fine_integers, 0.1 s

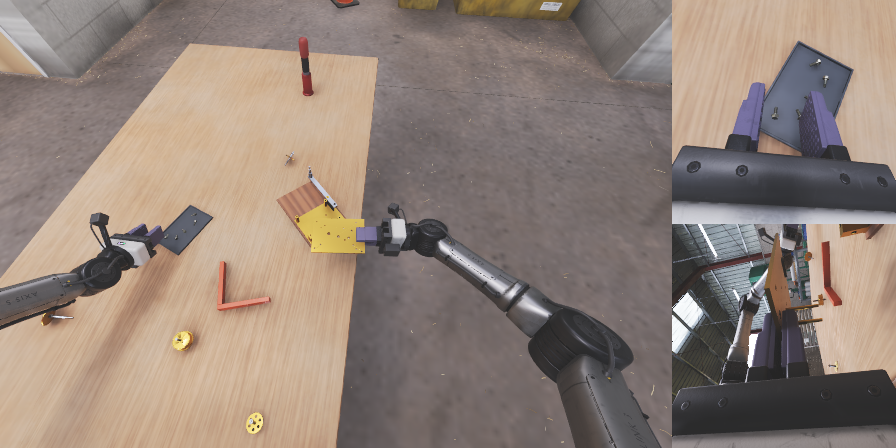R 539 -8 117, -11 99 -1, -1 -1 -100, 3. L 490 563 72, 89 1 -45, 1 -100 0, 34. Base. Head 8 60. Camera 226 10 707, 50 7 -87, 14 -99 0
53885,-775,11681,-15769,-779,965,278,49013,56280,7163,-26725,-131,-16395,3422,0,0,0,1451,10454

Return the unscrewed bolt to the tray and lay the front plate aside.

53302,-1384,13057,-15695,-46,1700,0,49034,56277,7165,-26718,-141,-16393,3422,1,-2,1,1445,10453
